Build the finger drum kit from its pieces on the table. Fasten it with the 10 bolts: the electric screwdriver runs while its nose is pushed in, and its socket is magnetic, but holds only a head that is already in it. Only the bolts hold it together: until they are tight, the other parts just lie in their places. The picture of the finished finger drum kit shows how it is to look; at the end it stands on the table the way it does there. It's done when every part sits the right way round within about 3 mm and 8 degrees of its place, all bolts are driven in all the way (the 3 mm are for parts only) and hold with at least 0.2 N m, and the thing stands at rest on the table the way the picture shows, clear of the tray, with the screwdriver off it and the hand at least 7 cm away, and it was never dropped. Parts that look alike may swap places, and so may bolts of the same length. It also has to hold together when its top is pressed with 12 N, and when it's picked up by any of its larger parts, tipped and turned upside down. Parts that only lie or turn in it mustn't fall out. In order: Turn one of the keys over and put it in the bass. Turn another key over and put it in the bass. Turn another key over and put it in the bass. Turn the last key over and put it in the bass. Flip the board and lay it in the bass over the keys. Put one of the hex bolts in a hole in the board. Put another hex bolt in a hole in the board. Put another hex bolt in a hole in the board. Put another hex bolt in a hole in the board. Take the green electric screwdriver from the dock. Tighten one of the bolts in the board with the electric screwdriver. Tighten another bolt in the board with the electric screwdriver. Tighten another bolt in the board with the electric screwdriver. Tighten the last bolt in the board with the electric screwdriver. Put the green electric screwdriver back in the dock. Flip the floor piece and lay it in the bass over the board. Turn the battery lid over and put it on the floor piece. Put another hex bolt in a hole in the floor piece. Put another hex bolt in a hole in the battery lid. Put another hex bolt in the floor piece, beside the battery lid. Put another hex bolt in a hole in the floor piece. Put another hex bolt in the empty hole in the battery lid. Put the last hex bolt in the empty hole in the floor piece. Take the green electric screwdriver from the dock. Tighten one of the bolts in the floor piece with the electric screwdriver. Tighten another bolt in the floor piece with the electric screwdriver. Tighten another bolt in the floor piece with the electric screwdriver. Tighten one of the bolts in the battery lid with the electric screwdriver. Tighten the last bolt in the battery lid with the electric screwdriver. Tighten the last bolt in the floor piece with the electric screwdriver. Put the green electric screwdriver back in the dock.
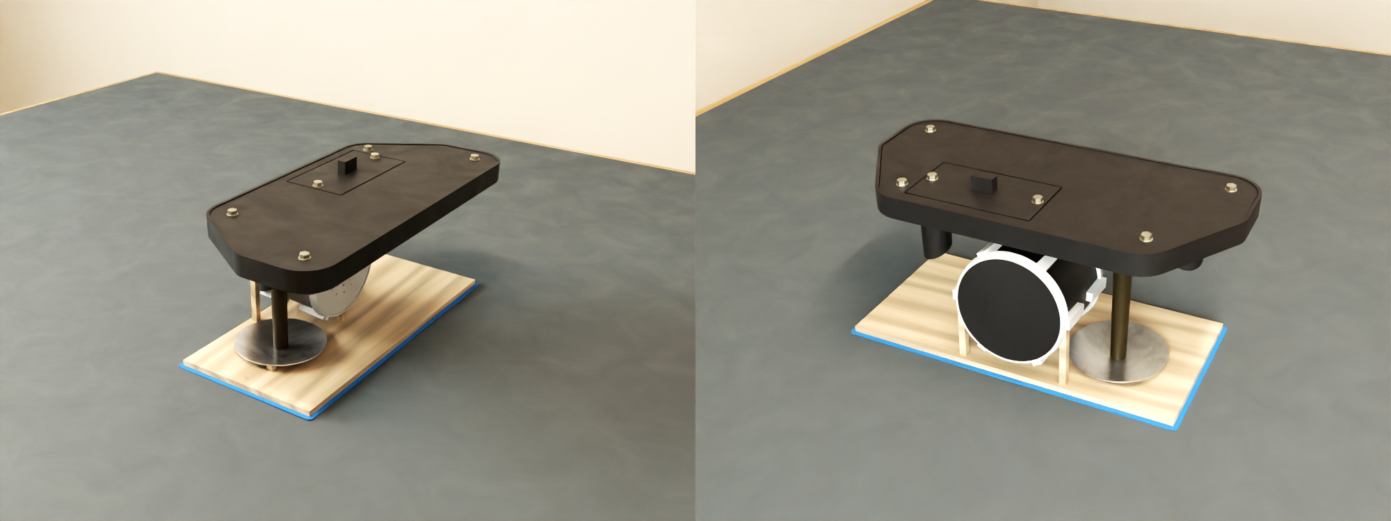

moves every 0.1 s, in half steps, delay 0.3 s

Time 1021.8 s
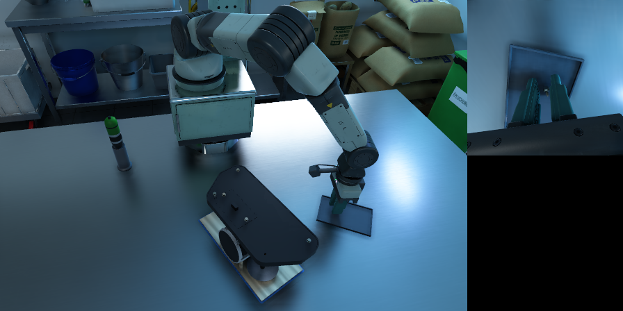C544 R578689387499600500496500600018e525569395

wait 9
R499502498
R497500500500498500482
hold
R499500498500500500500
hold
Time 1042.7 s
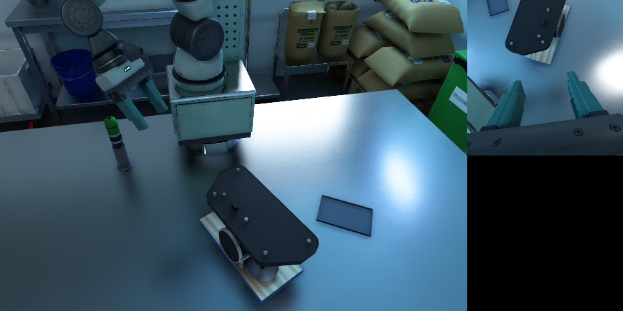C544 R457612390546586477454501411060e464507453

R423546570518526521500
R422546572520526520500
R425550572521526519500
R427556572521526519500
R434554564520524517500
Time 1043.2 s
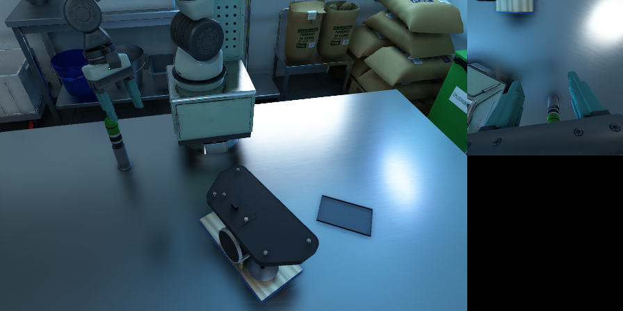C544 R438621407523596481434501425062e465506458

R440552562519522516500e452514480
R452542549516518513500
R468528533511512509500
R482516516507506505500
R492506506
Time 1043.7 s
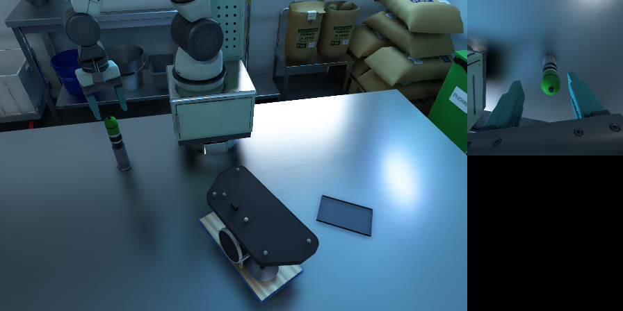C544 R418636427504600497417501444062e455508454

R498502501501500502500
hold
hold
hold
hold
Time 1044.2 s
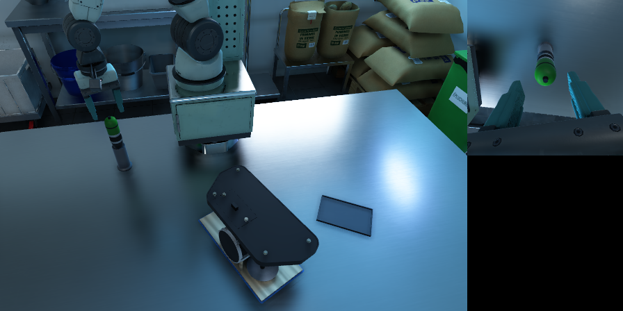C544 R415639430500600500415500448062e451510451

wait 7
R500512500
R500526500
R500540500
R500546500
R500550500
R500550497
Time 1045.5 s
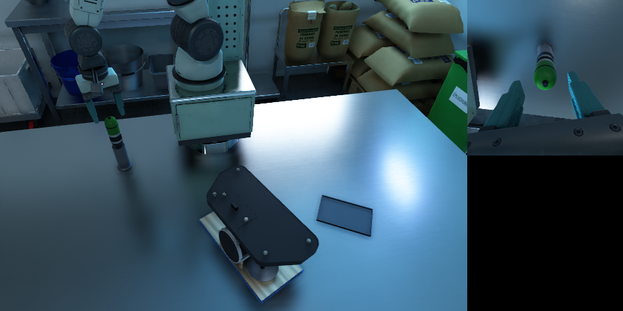C544 R415642430500600501415500448062e449511450

R497540497
R499532498
R499516498
R500506500
hold
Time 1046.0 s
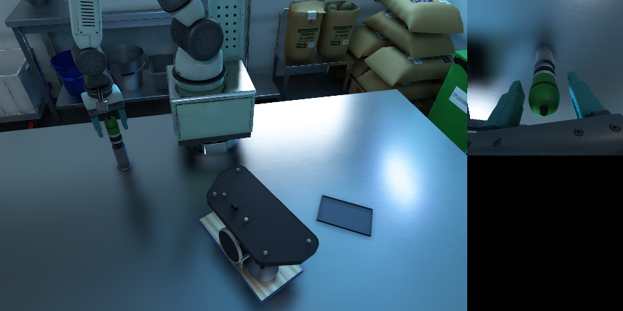C544 R415655430500600501415501448062e437518442

R500500500500500500460
R500500500500500500460
R500500500500500500460
R500500500500500500460
R499498498500500500490
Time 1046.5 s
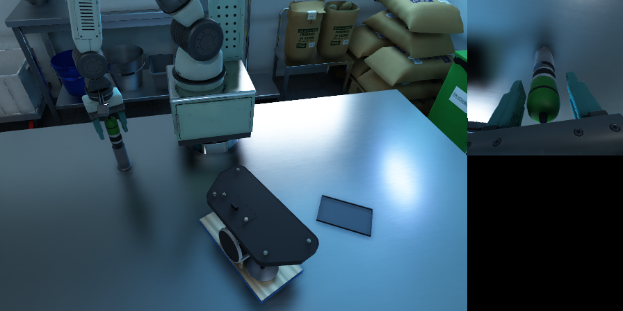C544 R415656430500600500415500448051e435519441

R499498498498500501490
R499498498498500501490
hold
hold
hold
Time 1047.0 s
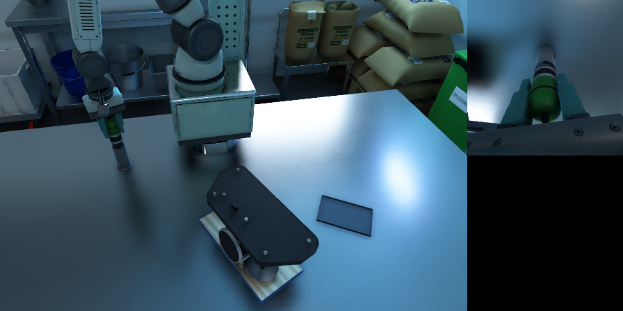C544 R415656430501600501415501448035e435519441

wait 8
R499494498
R497480500
R497462500
R500436500
R500416500
R500404500
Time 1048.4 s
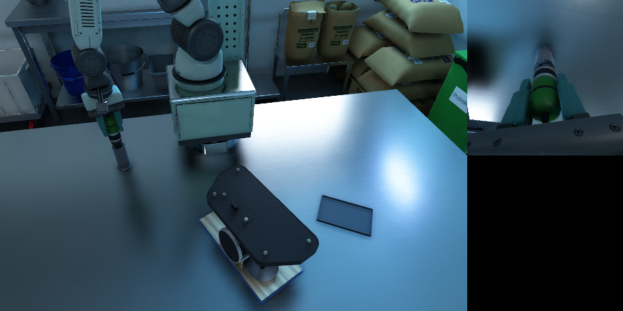C544 R415654430500600500415500448035e437518442

R505404496500498500500
R519412482500490500500
R536422465500480500500
R550436447500470500500
R560450438500466500500
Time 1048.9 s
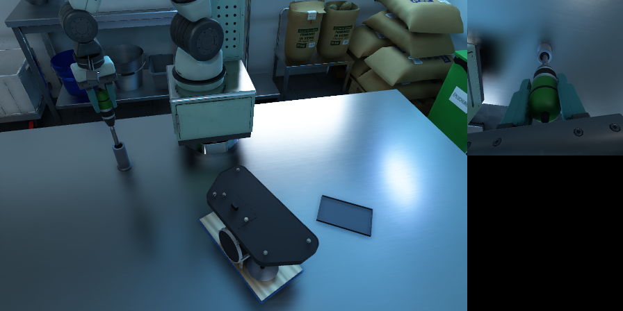C544 R416631429500600500415500447035e457508454

R568462437500462500500
R572468439500460500500
R574472442500462500500
R580476445499462498500
R588482452499462498500
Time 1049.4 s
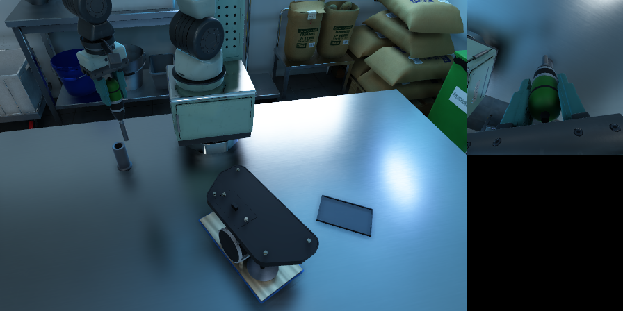C544 R431616414499600501435500424035e471505461

R590490461500464500500
R592498466500464500500
R598502467500464497500
R597506472500464497500
R594506478500462500500
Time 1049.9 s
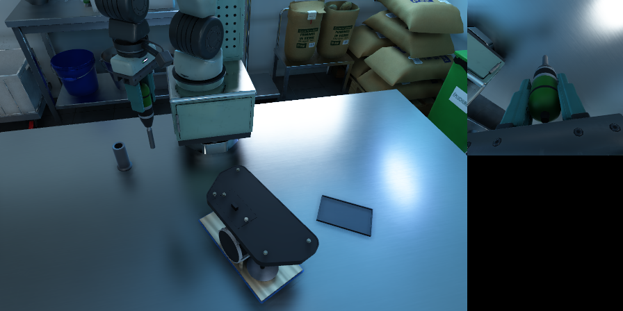C544 R454612402499600501465500406035e477505464

R595508482500462500500
R598510485499460498500
R599514492499458498500
R595518495502458499500
R591518496502460499500
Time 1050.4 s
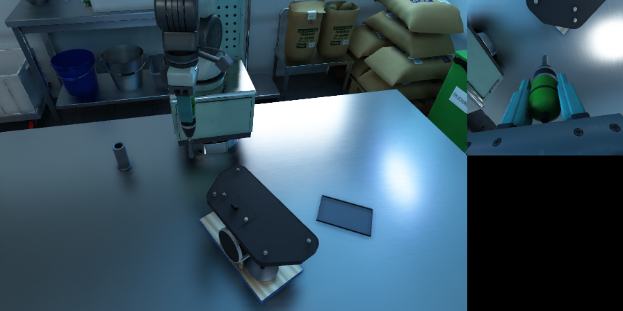C544 R480614395499600501500501400035e478505461

R580518498499466498500
R552518500499478498500e494506465
R528518499502488499500
R510510499
R503502500
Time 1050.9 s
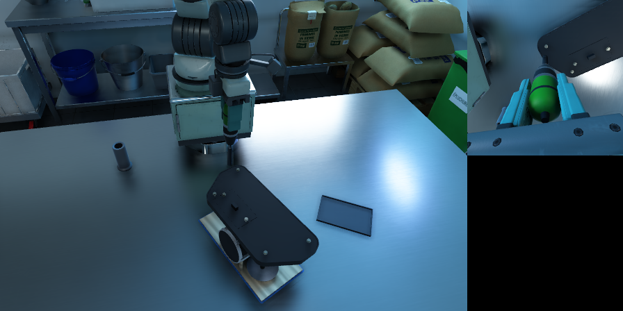C544 R502618394499600500533500406035e479506452

hold
hold
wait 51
R504502499
R510508499499500498500
R508508501
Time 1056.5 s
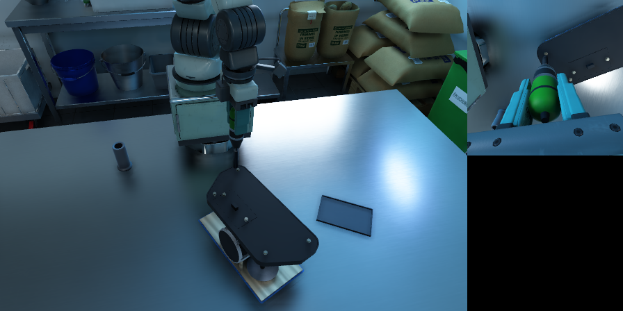C544 R506621394500600501538501407035e478507448

R504504502
hold
hold
hold
hold
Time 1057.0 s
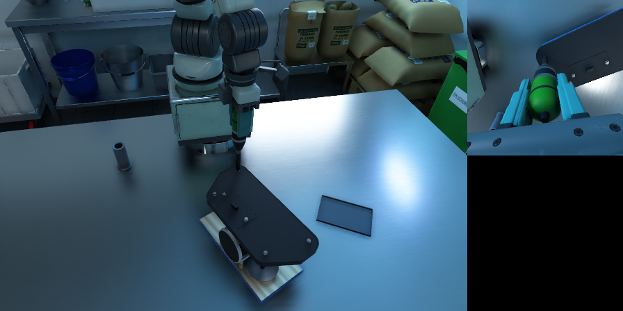C544 R507622395500600500538500407035e478507446

hold
R500500500
R500502500
R500502500
hold
R503500500
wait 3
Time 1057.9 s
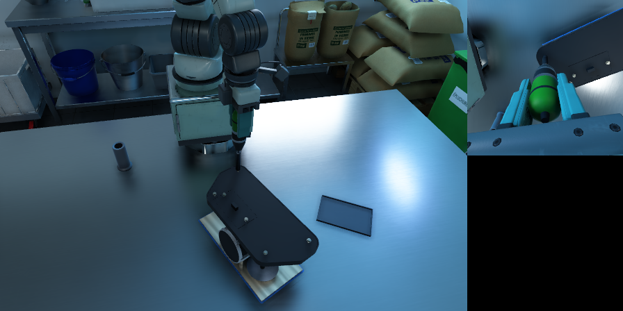C544 R507623395500600501538501407035e478507446

hold
hold
hold
R500502500
R500504500
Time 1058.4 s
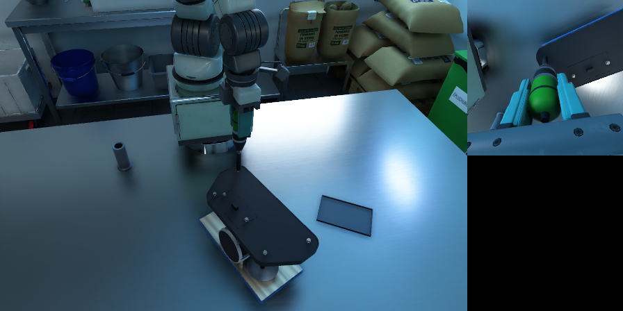C544 R507623395500600500538500407035e478507446

R500506500
R500506500
R500506500
R500506500
hold
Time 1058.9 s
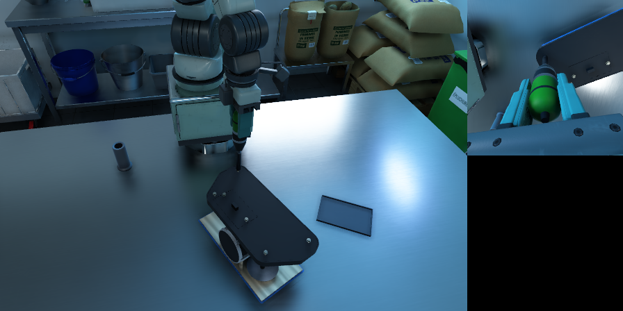C544 R507623395500600500538500407035e478507445

R503506500502500499500
R502508499
hold
hold
R501506502
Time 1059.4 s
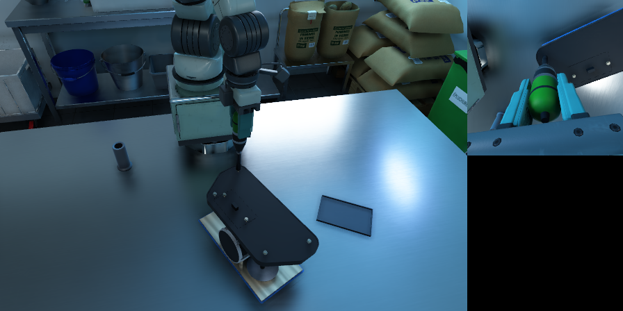C544 R508623394500600501538501407035e478508445

hold
R500506500
R500506500
R500508500
hold
